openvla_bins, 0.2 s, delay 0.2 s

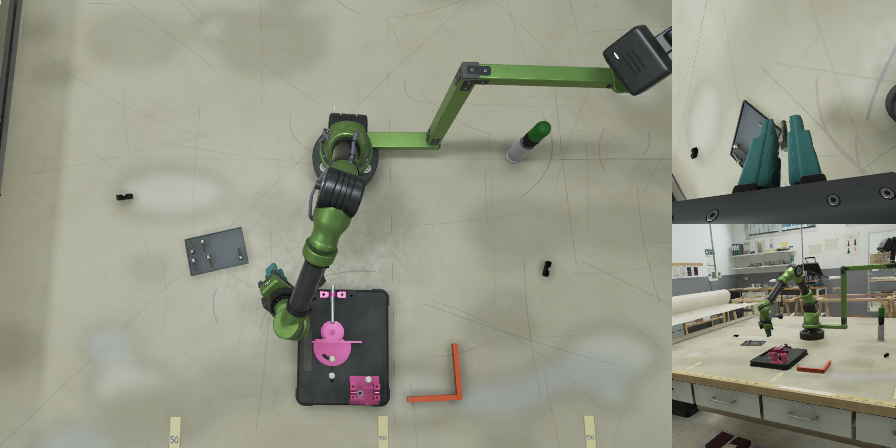R -144 114 1270, -25 -40 88, 63 63 46, 14. Camera 1364, 1 -18 -98

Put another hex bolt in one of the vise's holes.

153 138 125 101 106 170 0
